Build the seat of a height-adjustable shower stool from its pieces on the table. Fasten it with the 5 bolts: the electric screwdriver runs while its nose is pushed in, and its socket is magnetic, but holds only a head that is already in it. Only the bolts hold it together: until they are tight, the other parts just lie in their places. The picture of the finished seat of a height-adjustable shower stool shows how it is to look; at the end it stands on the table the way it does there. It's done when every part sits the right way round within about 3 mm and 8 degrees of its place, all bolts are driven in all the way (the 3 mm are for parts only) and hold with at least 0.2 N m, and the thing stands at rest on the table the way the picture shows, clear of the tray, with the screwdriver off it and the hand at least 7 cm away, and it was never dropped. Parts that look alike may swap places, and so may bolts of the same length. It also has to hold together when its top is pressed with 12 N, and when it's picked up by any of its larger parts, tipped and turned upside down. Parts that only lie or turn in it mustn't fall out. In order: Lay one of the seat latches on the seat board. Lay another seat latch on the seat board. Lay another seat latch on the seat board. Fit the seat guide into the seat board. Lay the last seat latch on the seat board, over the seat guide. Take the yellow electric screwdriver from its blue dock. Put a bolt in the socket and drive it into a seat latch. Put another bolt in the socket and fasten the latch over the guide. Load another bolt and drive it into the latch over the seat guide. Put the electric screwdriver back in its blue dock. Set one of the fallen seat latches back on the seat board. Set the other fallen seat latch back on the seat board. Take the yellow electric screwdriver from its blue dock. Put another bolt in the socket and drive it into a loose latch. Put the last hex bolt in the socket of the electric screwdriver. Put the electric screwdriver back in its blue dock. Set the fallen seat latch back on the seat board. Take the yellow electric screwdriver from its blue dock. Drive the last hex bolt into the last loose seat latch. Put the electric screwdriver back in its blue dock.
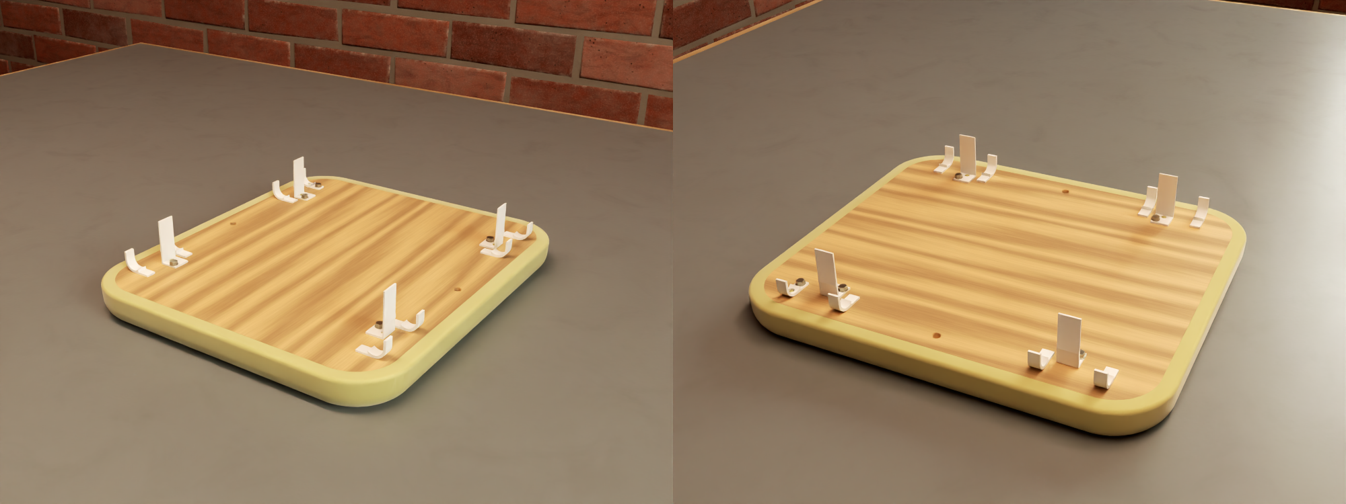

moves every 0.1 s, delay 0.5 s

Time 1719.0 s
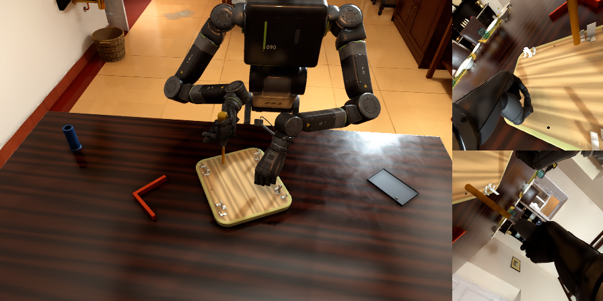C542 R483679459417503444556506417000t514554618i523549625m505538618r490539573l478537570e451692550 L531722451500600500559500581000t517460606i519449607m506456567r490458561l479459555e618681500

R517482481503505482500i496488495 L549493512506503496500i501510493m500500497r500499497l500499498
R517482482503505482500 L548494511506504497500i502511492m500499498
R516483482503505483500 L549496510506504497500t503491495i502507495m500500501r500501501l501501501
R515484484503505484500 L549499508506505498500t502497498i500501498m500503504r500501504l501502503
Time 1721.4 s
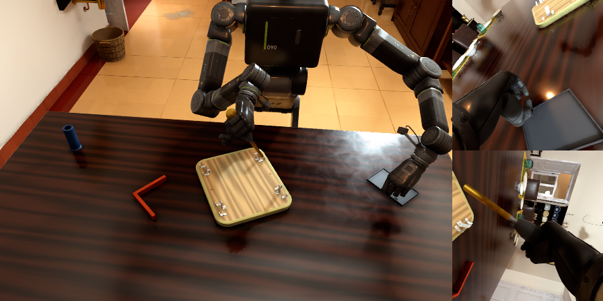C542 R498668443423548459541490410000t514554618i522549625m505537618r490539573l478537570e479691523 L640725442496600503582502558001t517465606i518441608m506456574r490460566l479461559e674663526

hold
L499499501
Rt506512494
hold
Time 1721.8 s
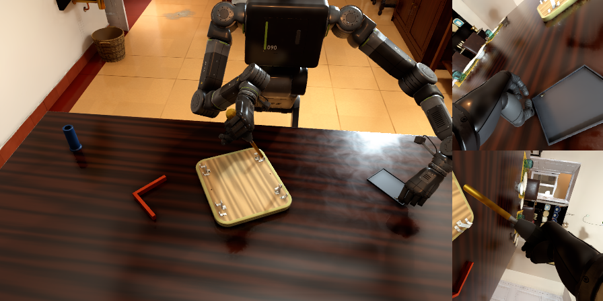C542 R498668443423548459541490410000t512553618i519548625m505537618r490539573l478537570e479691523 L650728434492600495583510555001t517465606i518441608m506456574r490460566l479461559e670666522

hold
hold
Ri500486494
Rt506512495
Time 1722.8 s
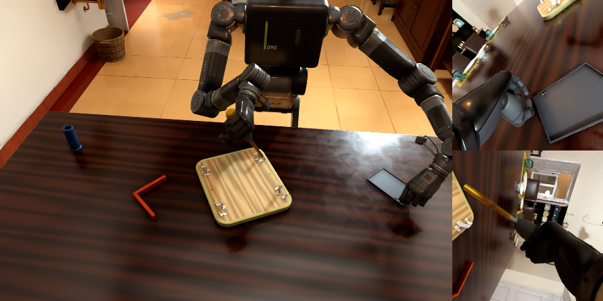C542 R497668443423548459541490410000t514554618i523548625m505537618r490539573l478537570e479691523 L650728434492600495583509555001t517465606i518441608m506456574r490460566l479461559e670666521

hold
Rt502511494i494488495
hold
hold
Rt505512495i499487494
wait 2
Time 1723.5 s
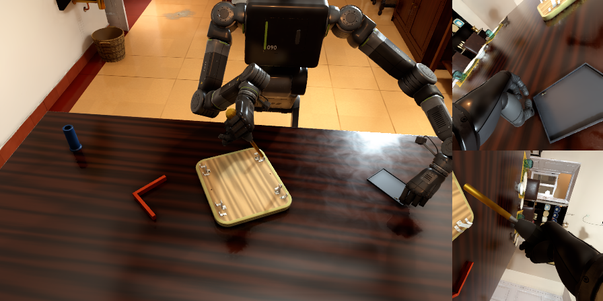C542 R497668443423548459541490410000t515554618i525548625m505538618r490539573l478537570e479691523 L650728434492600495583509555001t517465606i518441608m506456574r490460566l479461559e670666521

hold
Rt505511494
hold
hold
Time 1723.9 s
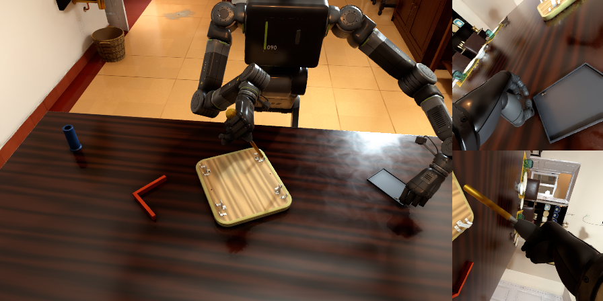C542 R497668443423548459541490410000t513554618i520548625m505537618r490539573l478537570e479691523 L650728434492600495583509555001t517465606i518441608m506456574r490460566l479461559e670666521

hold
Rt504511495
hold
hold
hold
hold
hold
hold
hold
hold
hold
Rt503511495
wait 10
Rt502511495
hold
hold
hold
hold
hold
hold
hold
hold
hold
Rt501511495
hold
hold
Rt501511494
hold
hold
hold
hold
Rt500511495
hold
hold
Rt500511494
hold
hold
hold
hold
hold
hold
Rt499511495
hold
hold
hold
hold
hold
hold
L497499505
L491500513e509497512
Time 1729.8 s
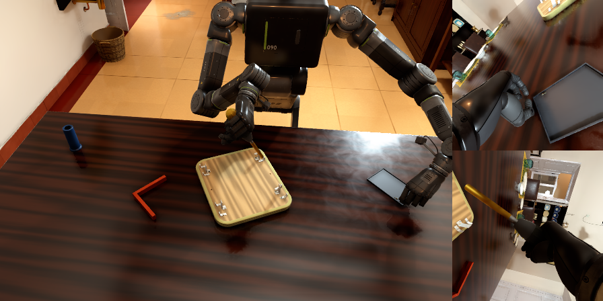C542 R497668443423548459541490410000t513554618i520548625m505537618r490539573l478537570e479691523 L650728434492600495583509555001t517465606i518441608m506456574r490460566l479461559e670666521

Rt498511494 L488503517499500500500
L490506515
L494508509
L497508504
Rt498510494 L498507501
Ri500488495
hold
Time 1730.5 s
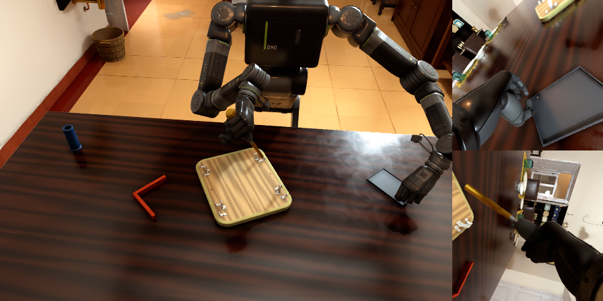C542 R497668443423548459541490410000t513554618i520548625m505537618r490539573l478537570e479691523 L648729438492600494583510555001t517465606i518441608m506456574r490460566l479461559e672665525

hold
Rt497510495i499489495
hold
Ri499491496
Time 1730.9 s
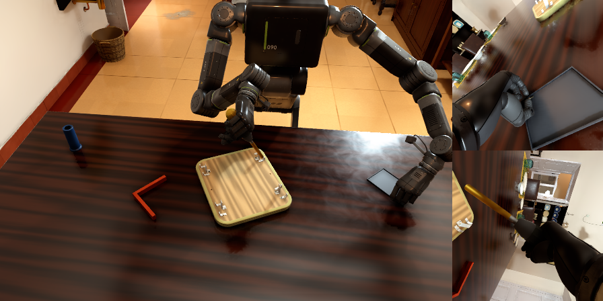C542 R497668443423548459541490410000t513554618i520548625m505537618r490539573l478537570e479691523 L646733440492600494583510555001t517465606i518441608m506456574r490460566l479461559e672667527

Ri499493498 L499499501
hold
Ri498493497 L499499501
hold
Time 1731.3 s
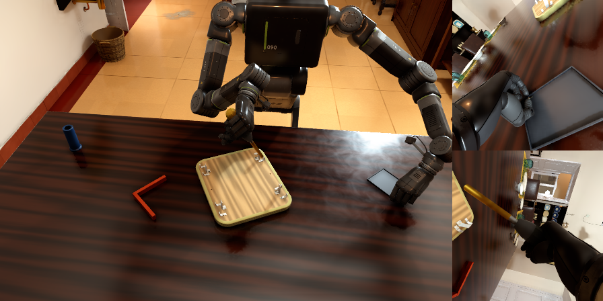C542 R497668443423548459541490410000t513554618i521548625m505537618r490539573l478537570e479691523 L646733440492600494583510555001t517465606i518441608m506456574r490460566l479461559e672667527

hold
hold
hold
hold
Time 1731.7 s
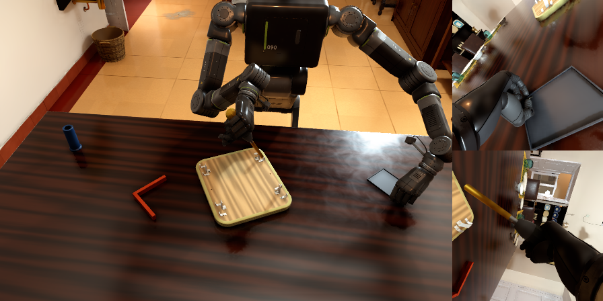C542 R497668443423548459541490410000t514554618i524549625m505538618r490539573l478537570e479691523 L646733440492600494583510555001t517465606i518441608m506456574r490460566l479461559e672667527

L500499501
L500500501
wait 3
Ri497491496
hold
Rt497510495
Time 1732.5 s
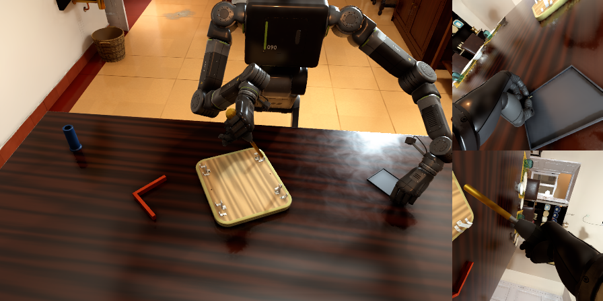C542 R497668443423548459541490410000t514554618i525549625m505538618r490539573l478537570e479691523 L646734440492600494583510555001t517465606i518441608m506456574r490460566l479461559e672667527

Ri496492497
L499499501
hold
Ri497491496
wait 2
Ri497494497
Ri497494498
hold
Ri497492497 L500499501i499500500
Ri497490496 L501499502
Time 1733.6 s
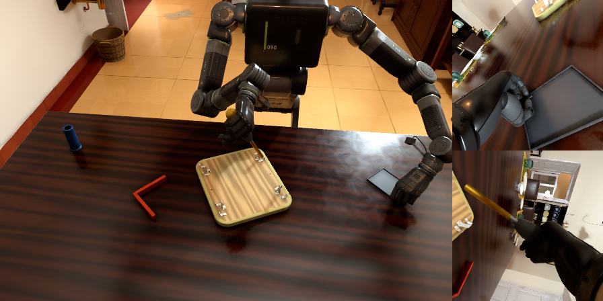C542 R497668443423548459541490410000t515554618i524547625m505538618r490539573l478537570e479691523 L646734440492600494583510555001t517465606i518441608m506456574r490460566l479461559e672667527

Ri497489495 L502499502500498500500
L502499502500495500500
Ri497491496 L501499503500492500500
Ri497494498 L501499503500489500500
L500499502500488500500
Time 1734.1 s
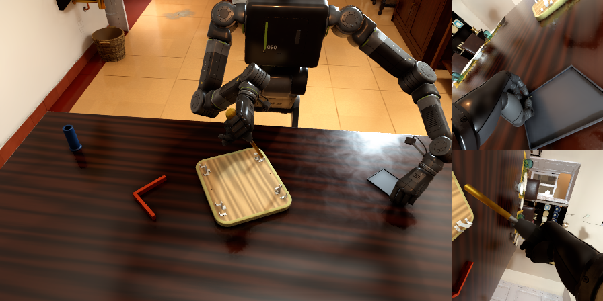C542 R497668443423548459541490410000t514554618i524550626m505538618r490539573l478537570e479691523 L646734440492600494583510555001t517465606i518441608m506456574r490460566l479461559e672667527

Rt497510495i497492497 L500499502500488500500
Rt498509495i497489495 L500499502500488500500i499500501
L501499503500488500500
Ri497491496 L500498503499488500500
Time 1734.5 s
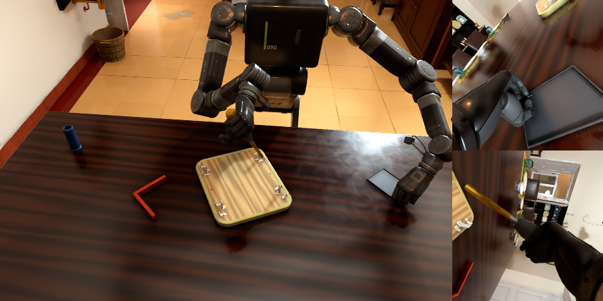C542 R497668443423548459541490410000t514554618i524547624m505538618r490539573l478537570e479691523 L647734441492600494579510560001t517465606i518441608m506456574r490460566l479461559e673667529

Ri497494498 L501499503499489499500
Ri497495498 L500499502500489500500e506490503
Ri496493497 L500500502500488500500
Ri496491496 L500500503500488500500
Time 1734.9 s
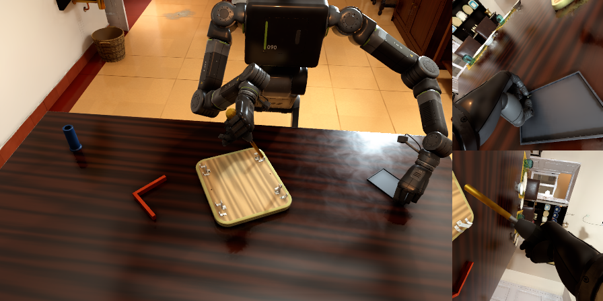C542 R497668443423548459541490410000t515554618i524548625m505538618r490539573l478537570e479691523 L648734441493600493567510573001t517465606i518441608m506456574r490460566l479461559e676665533

L500500504500488500500
Ri497491496 L499499503500488500500i500500499
L499498502500488500500
L499499503500488500500
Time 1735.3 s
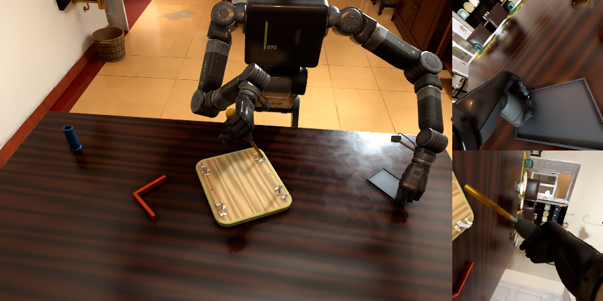C542 R497668443423548459541490410000t515554618i525549625m505538618r490539573l478537570e479691523 L648734442495599491554510584001t517465606i518441608m506456574r490460566l479461559e679661535

Ri497492497 L499499503500488500500
L499498503500488500500
L499498503500488500500
Ri496489496 L500499503500488499500
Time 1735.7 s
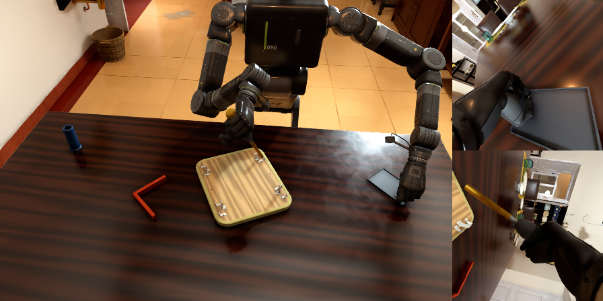C542 R498668443423548459541490410000t515554618i523548625m505538618r490539573l478537570e479691523 L648734443496599491538510592001t517465606i518441608m506456574r490460566l479461559e681659537

L499499503500488499500
L499499503500488500500
L499498502500488500500
L499498502500488500500
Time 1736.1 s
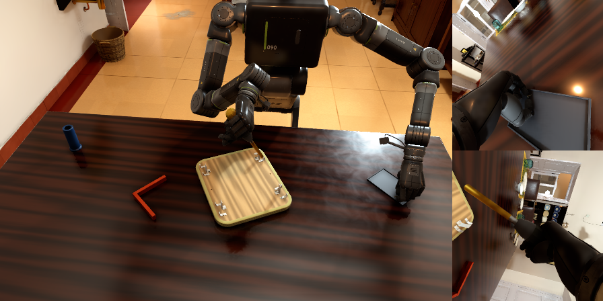C542 R497668443423548459541490410000t515554618i524549625m505538618r490539573l478537570e479691523 L648734444498600490522510597001t517465606i518441607m506456574r490460566l479461559e681660539

L498499503500489500500
L498499502500493500500
L499498501500495499500
hold
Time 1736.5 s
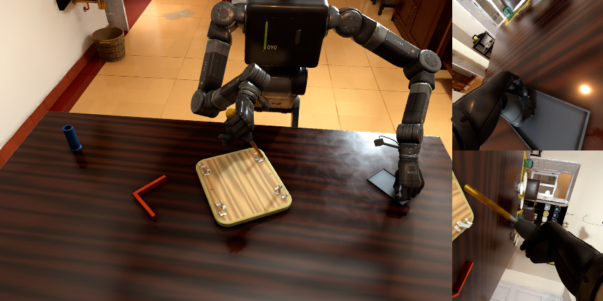C542 R497668443423548459541490410000t514554618i523548625m505538618r490539573l478537570e479691523 L648734445500600490504510599001t517465606i518441607m506456574r490460566l479461559e680663541

L499497501
L499492501
L502488502
L508488504
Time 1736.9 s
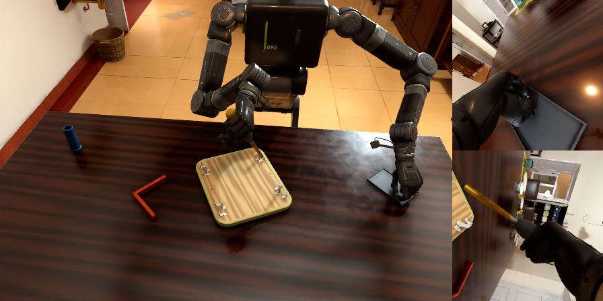C542 R497668443423548459541490410000t514554618i523548625m505538618r490539573l478537570e479691523 L648734446501600490489510599001t517465606i518441607m506456574r490460566l479461559e679667542

L514490506
Ri497490496 L515492506
L512494505
hold
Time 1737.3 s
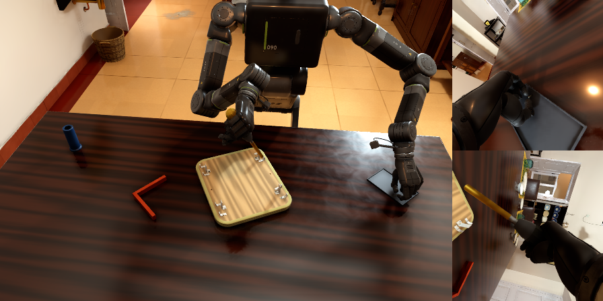C542 R498668443423548459541490410000t514554618i523548625m505538618r490539573l478537570e479691523 L648733446502600490487510599001t517465606i518441607m506456574r490460566l479461559e679667541

Rt498509496
hold
Rt499509496
hold
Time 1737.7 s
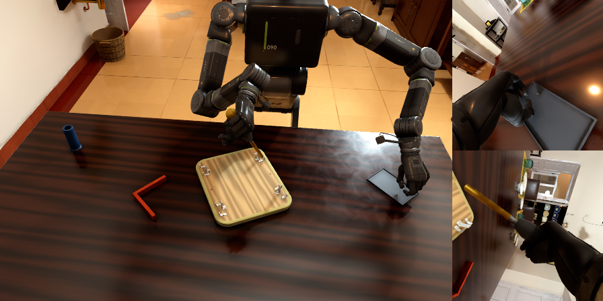C542 R498668443423548459541490410000t514554618i524549625m505538618r490539573l478537570e479691523 L653729448502600490487510599001t517465606i518441607m506456574r490460566l479461559e682661543

Ri496489495
hold
Ri497489495
Ri498489495
hold
Ri497493497
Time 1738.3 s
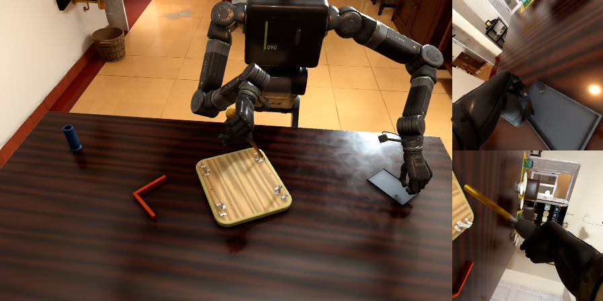C542 R497668443423548459541490410000t514554618i524549625m505538618r490539573l478537570e479691523 L654729448502600490487510599001t517465606i518441607m506456574r490460566l479461559e683660544

Ri496495498
hold
Ri496491497
Ri496489496
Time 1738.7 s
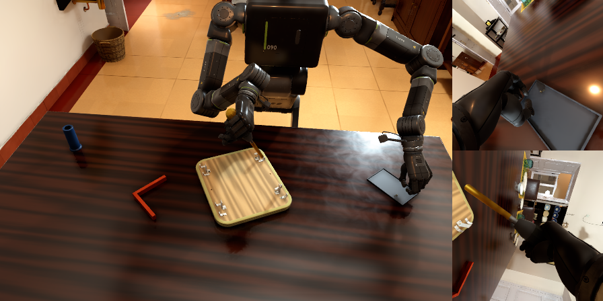C542 R497668443423548459541490410000t515554618i525546624m505538619r490539573l478537570e479691523 L654729448502600490487510599001t517465606i518441607m506456574r490460566l479461559e683660544

hold
Ri496488495
hold
hold
hold
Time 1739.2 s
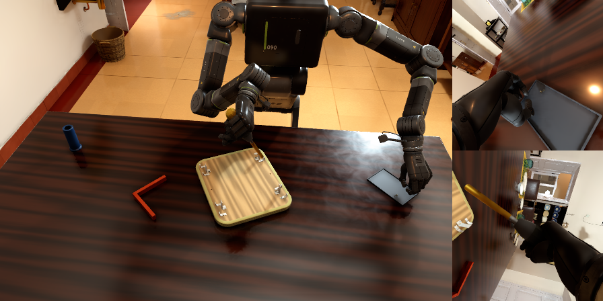C542 R497668443423548459541490410000t515554618i524549625m505538619r490539573l478537570e479691523 L654729448502600490487510599001t517465606i518441607m506456574r490460566l479461559e683660544

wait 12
Rt500509496
hold
hold
hold
hold
hold
Ri496487494
hold
Ri496490495
Ri496493497
Ri496494498
Rt499509495i496493497
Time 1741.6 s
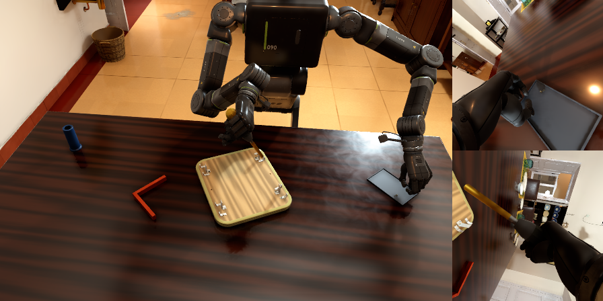C542 R497668443423548459541490410000t515554618i524549625m505538618r490539573l478537570e479691523 L654729448502600490487510599001t517465606i518441607m506456574r490460566l479461559e683660544

Ri495489496
Ri495488495 L498498498499500501500
Rt500509496 L493495492499499504500
Ri495491496 L489492487499498507500
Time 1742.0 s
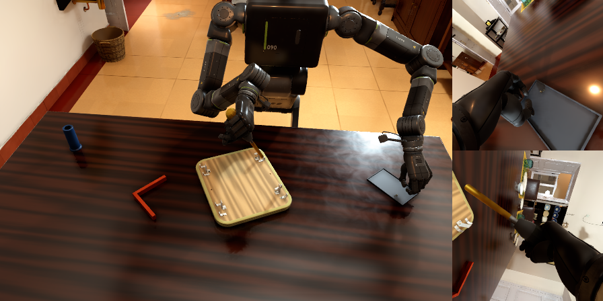C542 R497668443423548459541490410000t515554618i526547625m505538619r490539573l478537570e479691523 L654729448502600490487510599001t517465606i518441607m506456574r490460566l479461559e683660544

Ri494490495 L491492487499496510500
L497494492499494512500
Rt500510495i495489495 L503499501501494513500
Rt501510495i496488494 L507503507502494511500
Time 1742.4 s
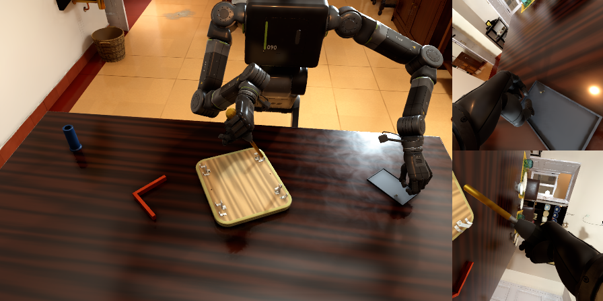C542 R498668443423548459541490410000t515554618i526547625m505538619r490539573l478537570e479691523 L654728447501599490487510599001t517465606i518441607m506456574r490460566l479461559e683660544

Ri496489495 L508504509501496508500
Ri496492497 L506503508500497505500
hold
Ri495490496
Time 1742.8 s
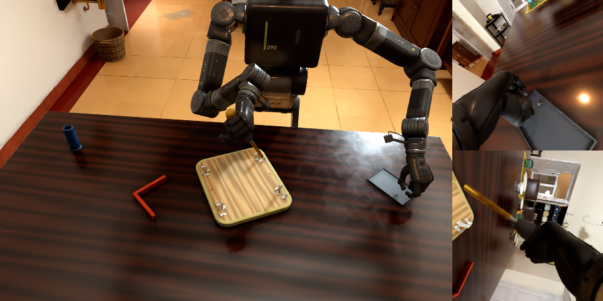C542 R497668443423548459541490410000t515554618i523548625m505538618r490539573l478537570e479691523 L651726443486598489479508597001t517465606i518441607m506456574r490460566l479461559e681662542

Ri495488495
Ri496487494
Ri497486494
hold
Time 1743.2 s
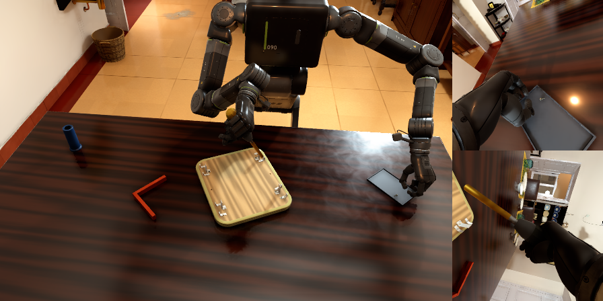C542 R498668443423548459541490410000t515554618i525548625m505538619r490539573l478537570e479691523 L653728446476597489473504596001t517465606i518441607m506456574r490460566l479461559e683660544

Ri495490496
Ri494491496
hold
Ri495488495
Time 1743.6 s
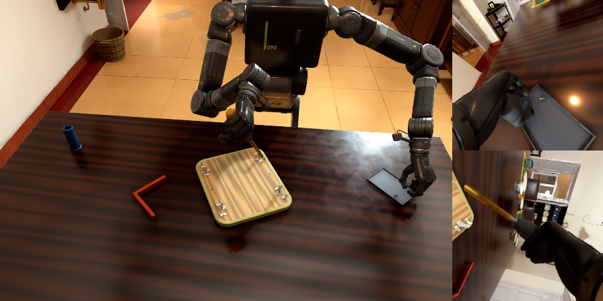C542 R497668443423548459541490410000t514554618i523548625m505537618r490539573l478537570e479691523 L653728446477597489473504596001t517465606i518441607m506456574r490460566l479461559e683660545

Ri495487494
Rt502510496
hold
Ri495491496
Rt501510495i495492496
Ri495490496
Ri495489495 L496500500
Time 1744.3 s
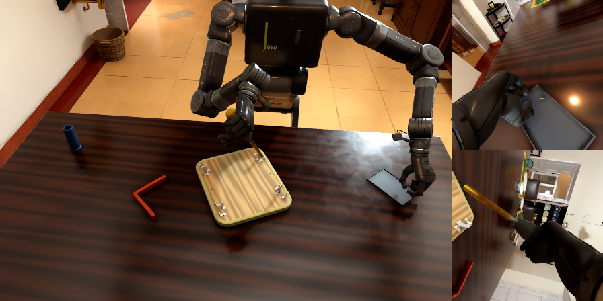C542 R497668443423548459541490410000t515554618i524547624m505538618r490539573l478537570e479691523 L653728446477597489473504596001t517465606i518441607m506456574r490460566l479461559e683660545

L487503499501501500500
Ri497487494 L481505499501502501500
Ri500485493 L483507499
L490509500500501500500
L495510501
Ri498488495 L498508501
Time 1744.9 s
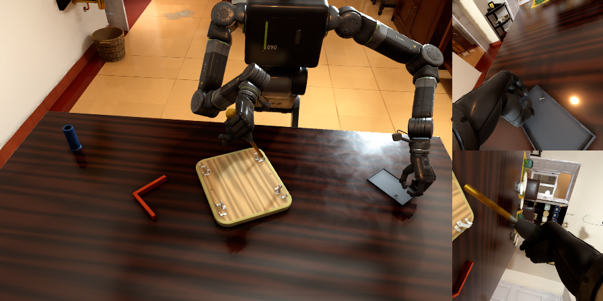C542 R498668443423548459541490410000t514554618i523548625m505538619r490539573l478537570e479691523 L653729446477597489473504596001t517465606i518441607m506456574r490460566l479461559e683660544

L500505501
Ri496489495
Rt500510495i494491496
Ri496488495
